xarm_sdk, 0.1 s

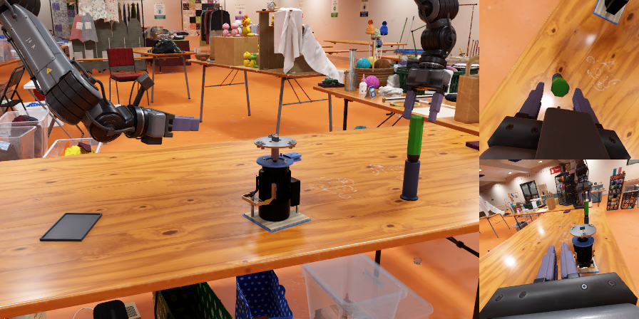R 248 -120 1013, -8 98 -17, 100 8 0, 12. L 422 469 989, 7 -33 -94, -98 -19 -1, 58. Base. Camera 1160 -602 1236, -79 53 -29, 56 83 -1
right.set_servo_cartesian([247.6, -120.2, 1013.3, 179.2, -79.9, 95.6])
right.set_gripper_position(113)
left.set_servo_cartesian([422.2, 469.2, 989.2, -179.3, -20.0, -79.3])
left.set_gripper_position(522)
base.move(0.0, 0.0, 0.0)

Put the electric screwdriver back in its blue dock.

right.set_servo_cartesian([247.7, -120.1, 1013.3, 179.2, -79.9, 95.5])
left.set_servo_cartesian([420.5, 478.8, 1018.6, -179.6, -20.2, -79.3])
base.move(0.1, -0.2, 0.0)
